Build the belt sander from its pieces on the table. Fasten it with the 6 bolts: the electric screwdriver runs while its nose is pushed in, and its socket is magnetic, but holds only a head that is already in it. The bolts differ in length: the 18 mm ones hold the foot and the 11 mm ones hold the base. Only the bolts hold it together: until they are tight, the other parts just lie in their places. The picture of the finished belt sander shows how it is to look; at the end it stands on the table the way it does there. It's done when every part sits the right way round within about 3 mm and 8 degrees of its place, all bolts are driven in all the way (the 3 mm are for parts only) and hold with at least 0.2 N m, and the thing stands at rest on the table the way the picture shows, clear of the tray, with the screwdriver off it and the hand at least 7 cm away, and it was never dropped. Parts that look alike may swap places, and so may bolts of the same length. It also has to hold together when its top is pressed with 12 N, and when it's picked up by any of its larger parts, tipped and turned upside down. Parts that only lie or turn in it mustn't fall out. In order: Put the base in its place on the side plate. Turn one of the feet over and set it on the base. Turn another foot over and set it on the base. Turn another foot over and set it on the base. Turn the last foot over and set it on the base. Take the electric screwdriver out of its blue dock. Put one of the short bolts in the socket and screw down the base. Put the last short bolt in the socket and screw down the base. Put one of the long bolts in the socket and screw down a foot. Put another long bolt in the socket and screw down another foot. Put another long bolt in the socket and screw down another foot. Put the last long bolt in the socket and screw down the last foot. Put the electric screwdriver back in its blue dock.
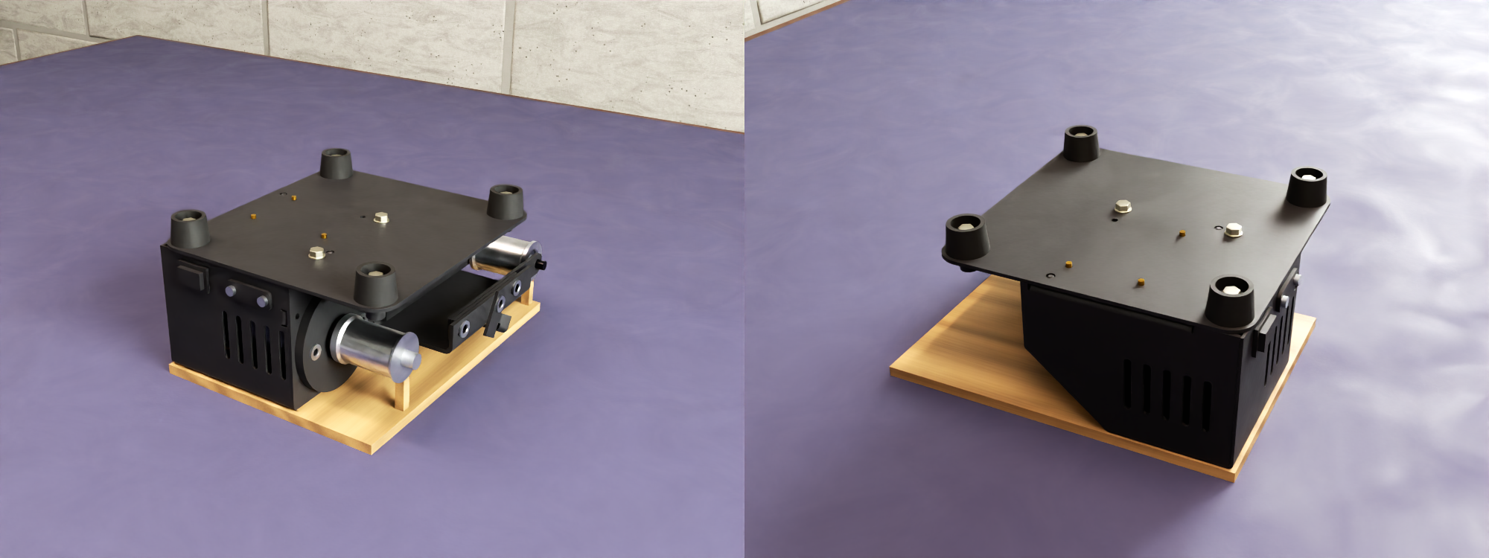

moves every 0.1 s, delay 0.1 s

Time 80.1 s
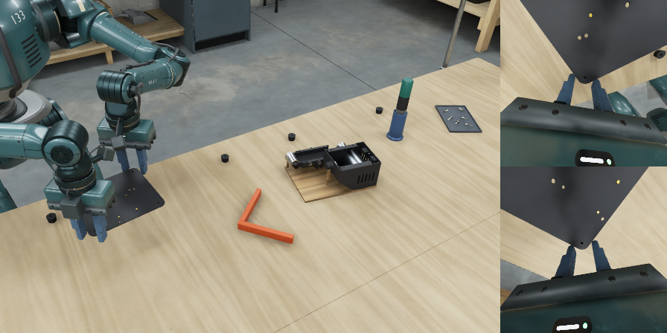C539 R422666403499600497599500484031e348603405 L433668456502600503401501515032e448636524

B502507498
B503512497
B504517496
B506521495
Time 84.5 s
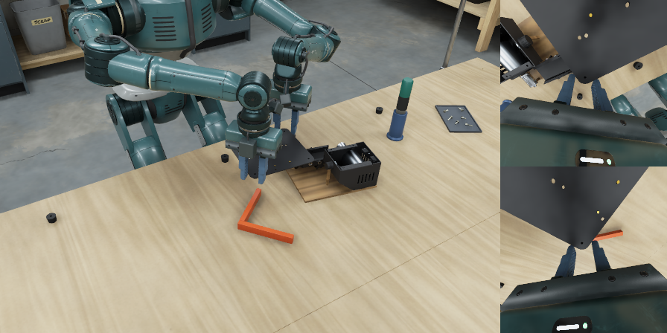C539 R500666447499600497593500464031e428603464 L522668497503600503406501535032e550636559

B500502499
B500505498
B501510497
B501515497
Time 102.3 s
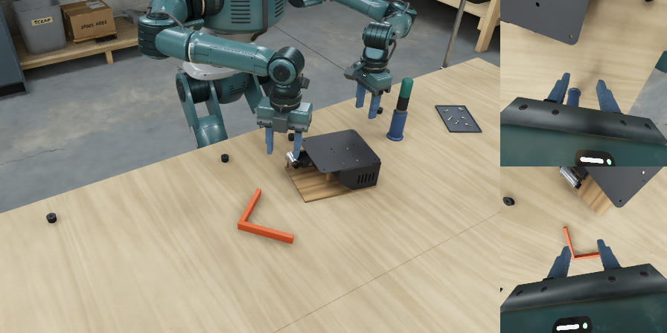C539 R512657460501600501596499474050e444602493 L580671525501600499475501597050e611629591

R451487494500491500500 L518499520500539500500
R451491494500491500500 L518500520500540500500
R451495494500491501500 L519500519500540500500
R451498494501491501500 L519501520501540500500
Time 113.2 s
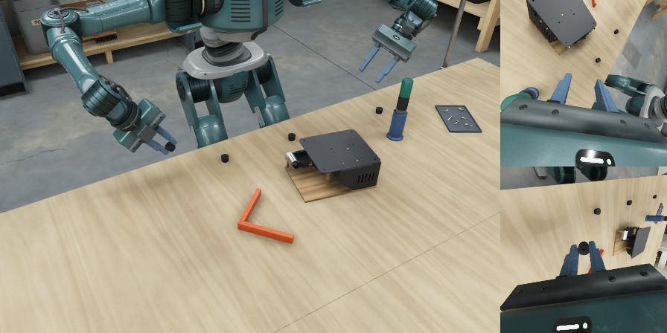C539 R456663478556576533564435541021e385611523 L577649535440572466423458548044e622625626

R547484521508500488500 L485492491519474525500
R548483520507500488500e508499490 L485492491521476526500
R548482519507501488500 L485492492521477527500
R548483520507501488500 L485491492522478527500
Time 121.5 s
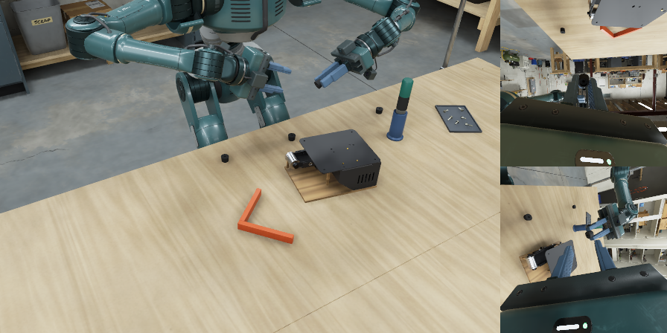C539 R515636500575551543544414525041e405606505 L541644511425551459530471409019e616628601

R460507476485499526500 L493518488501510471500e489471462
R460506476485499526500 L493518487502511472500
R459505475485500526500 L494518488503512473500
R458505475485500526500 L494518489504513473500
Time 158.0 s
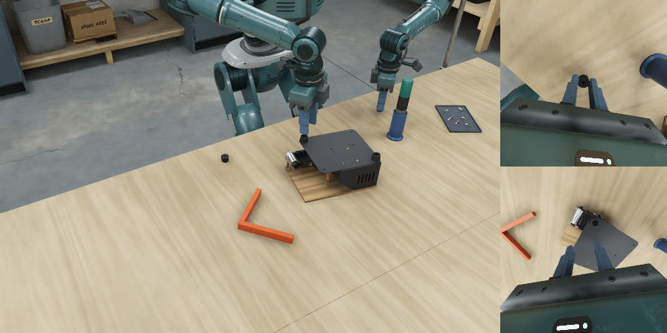C539 R537657488511599506550489586036e463588517 L601691565499600500475500403021e650626622

R521489525512499480500 L491475492494498511500
R523486529513500478500 L488471488492497515500
R524485530514500477504 L485469484490497519500
R524485530515500476500 L484468481488496523500
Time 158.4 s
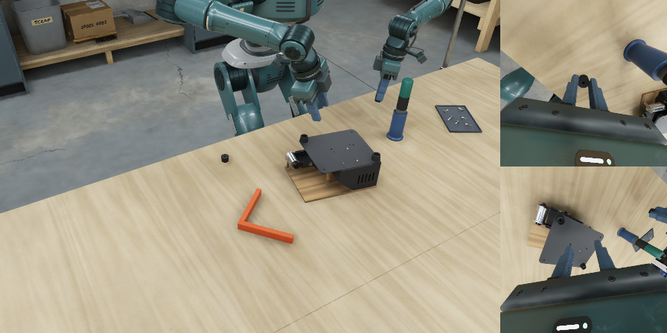C539 R546652500541588524541459582044e455594517 L596679560478597488480484403021e652624628

R524484529515500475500 L483467480487496525500
R524483529514500475500 L483467480488496526500e502503517
R523483530514500476500 L484466479488496526500
R522483530514500476500 L485466479488496526500
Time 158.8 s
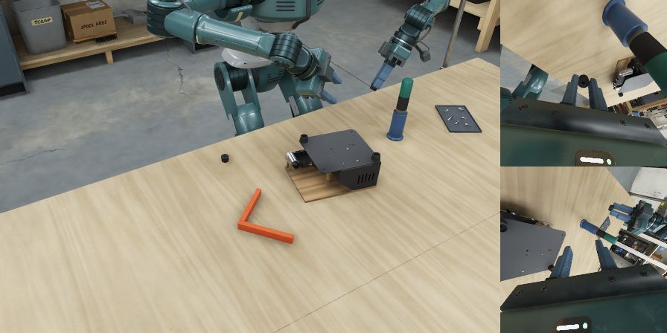C539 R556644512569561540520431570044e448603518 L588664551445578470496462408021e653625635

R521483529514500476500 L484466480488497527500
R520482527514500476500 L485465481489497527500
R519481526514500477500 L485465482489497527500
R517483523512500479500 L485465482489498527500
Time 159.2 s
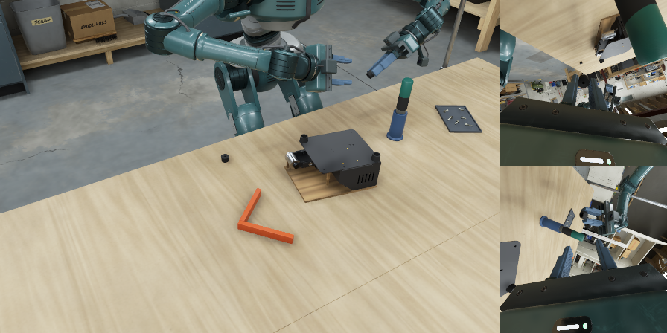C539 R565637524584524549493416554044e447615519 L582648543422545456519450415021e652633637

R513486519510500483500 L486466483490499526500
R509490513507500488500 L489470486491499523500
R505493508505500492500 L491475489492499519500
R502496504503500495500 L494481492495499513500
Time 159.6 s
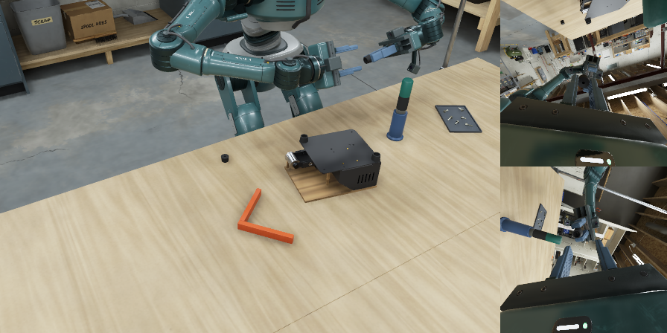C539 R569632530587502550476413544044e449624520 L577635536413510452537449422021e647644635

L496488495497500509500e496508496
Re500497499 L498493498498500505500
hold
hold
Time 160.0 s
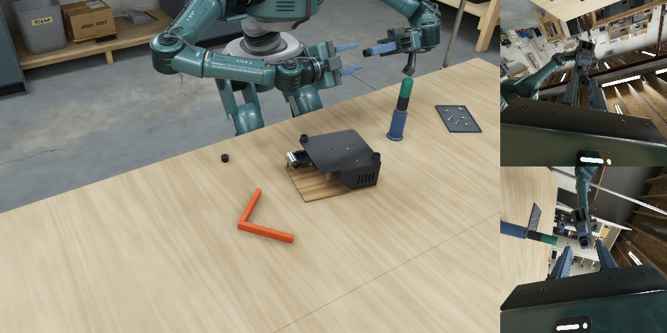C539 R569632530587500550475414543044e449624520 L576631535413501451542450424021e645646633

R500501500
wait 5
R501500501
R503499502
R505499503500500501500
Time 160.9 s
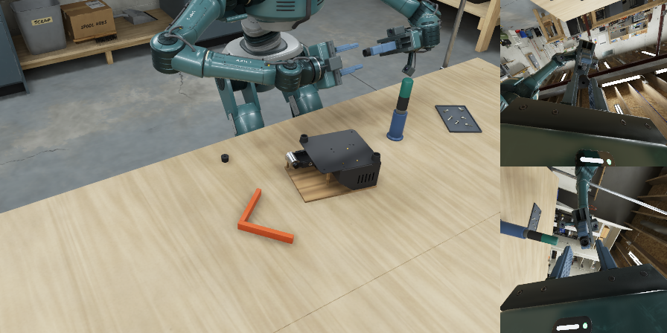C539 R570632531587500550475413543044e449624519 L576631535413501451542450424021e645646634

R506500505499500501500
R508500506
R510499506
R510499505
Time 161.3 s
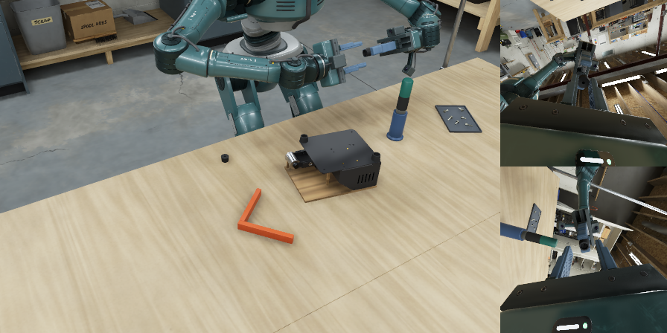C539 R573632533587501550475414544044e452624518 L576631535413501451542450424021e645646634

R508499504
R505499503
R503500502
R502500501500500501500
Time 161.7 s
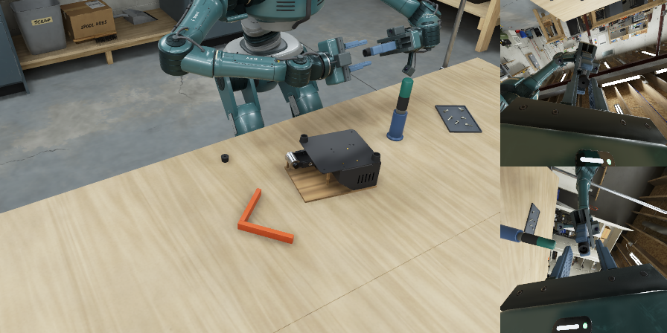C539 R576632534587501550475414544044e454625517 L576631535413501451542450424021e645646634

hold
hold
hold
R500500500500500500460
R500500500500500500460
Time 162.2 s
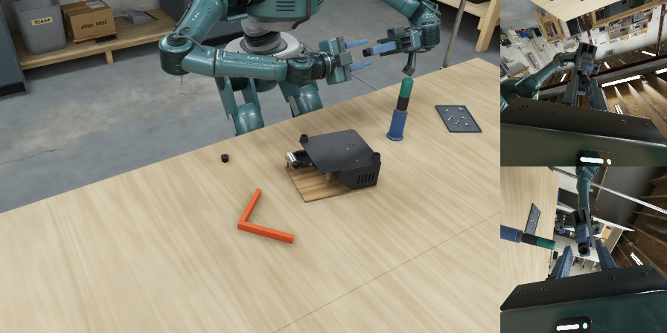C539 R576632534587502550476413544043e454624517 L576631535413501451542450424021e645646634

R500500500500500500462
hold
hold
hold
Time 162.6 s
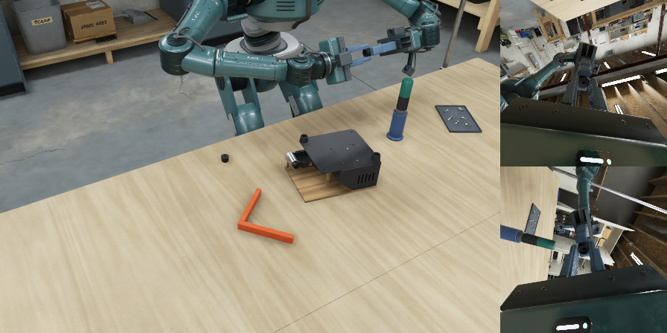C539 R576632534587502550476413544020e454624517 L576631535413501451542450424021e645646634

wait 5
L500500500500500500520
hold
hold
hold
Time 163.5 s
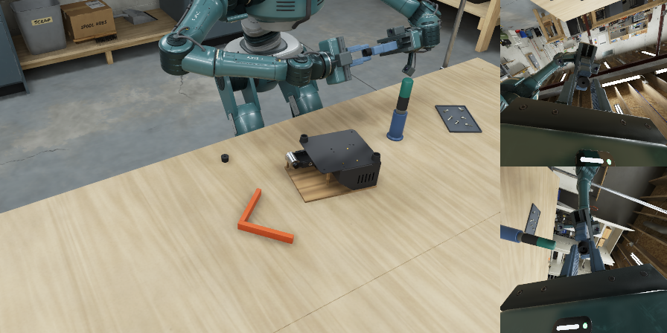C539 R576632534587502550476413544020e454624517 L576631535413501451542450424038e645646633

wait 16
R499500500 L501500500
R497500499 L503500502
R495501495499500501500 L507501505
R492503491498500503500 L511501507501500498500
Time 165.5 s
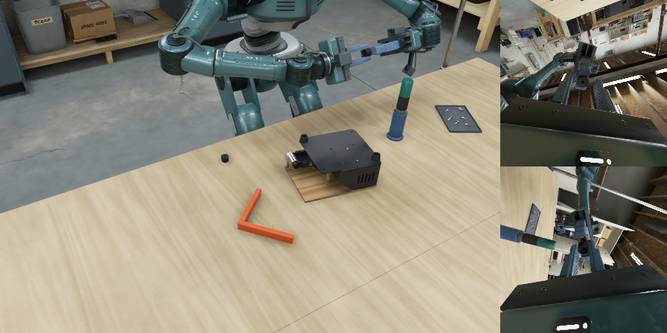C539 R575632534587502550476413544020e453624518 L577631536413501451542450424041e646646635

R489506484496500507500 L515501510503500495500
R487510477494500511500 L520502512505500491500
R486514472491500515500 L523504514508500487500
R484520467488500520500 L526506516510501483500
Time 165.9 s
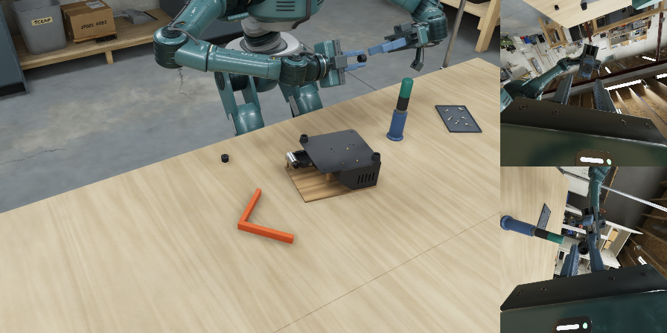C539 R570635526586516549487414550020e451616517 L585632540414512451537451421041e650638641

R483523463486500523500 L528507517512501479500
R483524460486500525500 L530507516514500476500
R483524458485500526500e517469495 L530506517515500475500
R483522458485500526500 L530506517515500475500
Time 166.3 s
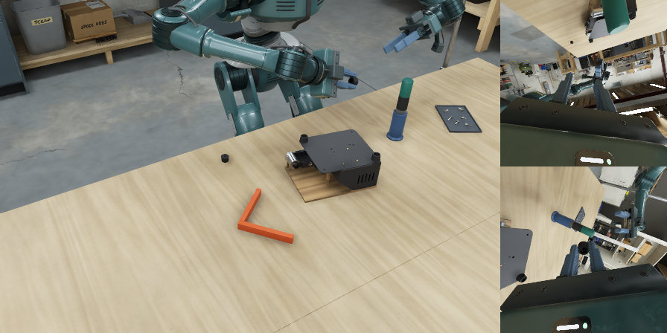C539 R563644510573553542515427566020e455603516 L597635547423548457522456413041e654624644

R483521458485500525500 L531506518515500475500
R482522457485500525500 L532507518515500475500
R482521456485500525500 L532506519515500475500
R482520456485500526500e537483499 L531505519515500474500
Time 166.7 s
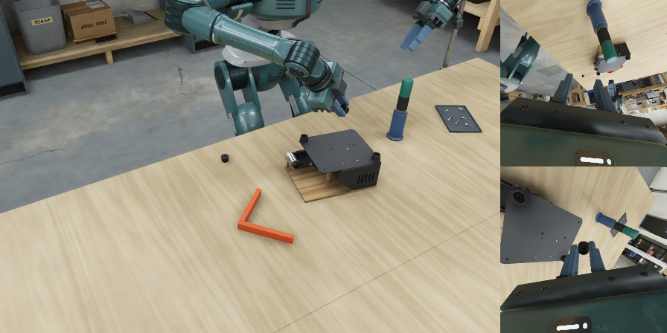C539 R555653491547584527538453580020e466595514 L611638555448581471508471405041e656614642

R483520458485500525500 L530504519514500475500
R482519461486500523500 L531502518514501476500
R484518467488499519500 L528500516513501478500
R488516475491499515500 L523500513511500482500
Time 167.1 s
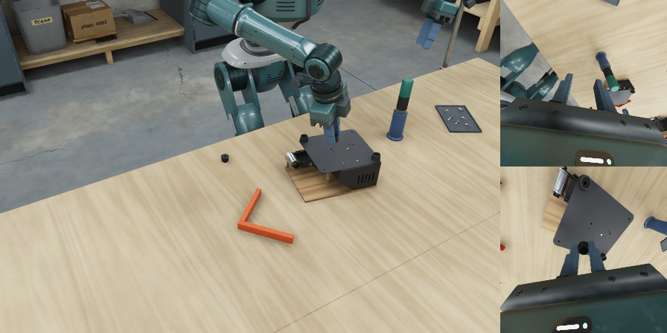C539 R547661474514599508550486586020e481592514 L624640563481598490501490400041e655609637

R493513484494499511500 L517500510508500487500e499490494
R496511491496500507500e510508499 L511500507505500491500
R498508497498500503500 L506500504503501495500
R499504499
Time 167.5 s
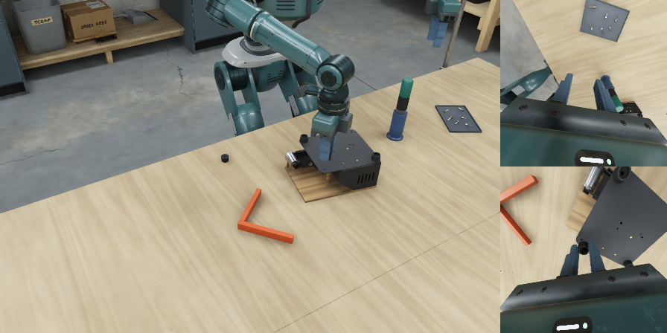C539 R544667467499600500550500586020e486594513 L631640567499600500500500400041e655607636

L500500500500500499500
hold
hold
hold
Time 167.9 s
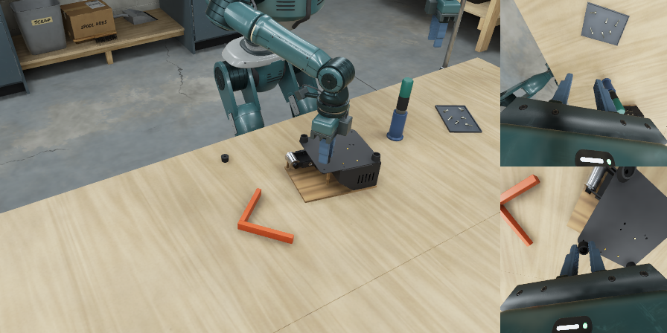C539 R544667467499600500550501587020e486594513 L631640567501600501500501400041e655607635

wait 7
R500501500
R500504499
R500507499
R500508500
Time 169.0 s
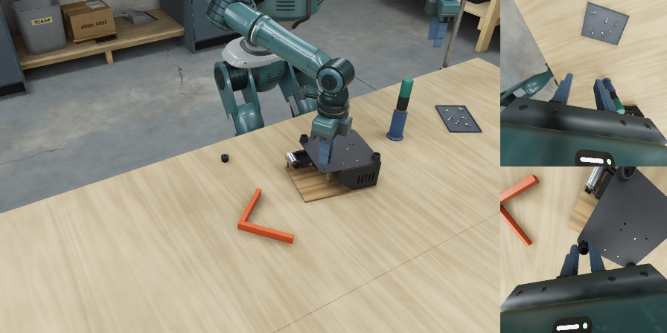C539 R544668467499600500550500587020e487595513 L631640567501600501500501400041e655607635

R500508500
R500509500
R501508500
R501506500
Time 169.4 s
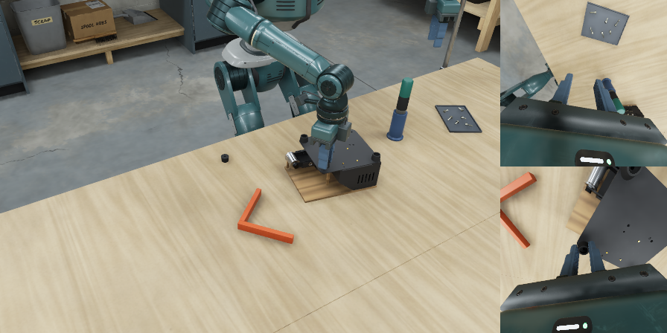C539 R544672467499600500550500587020e487597513 L631640567501600501500501400041e655607635

R500504500
R500503500500500500516
hold
hold
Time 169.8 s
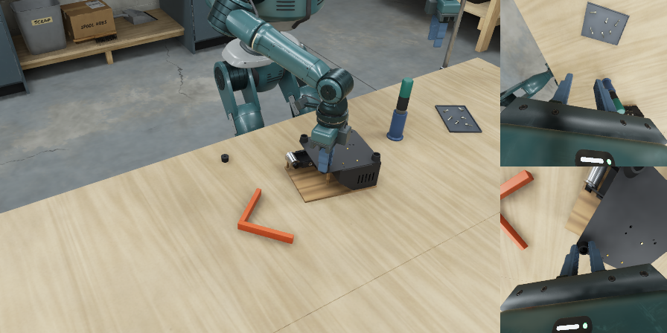C539 R544674467499600500550500587027e488598513 L631640567501600501500501400041e655607635

R500500500
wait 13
R500499500
R500497500
R500493500
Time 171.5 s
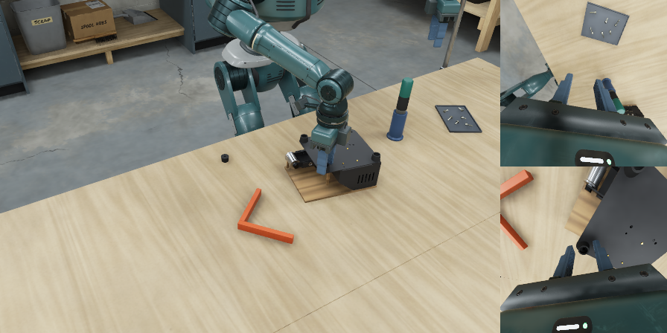C539 R544673467499600500550500587036e488597513 L631640567501600501500501400041e655607635

R499490500
R496488502500498500500
R492487505500496500500
R485489509500493500500
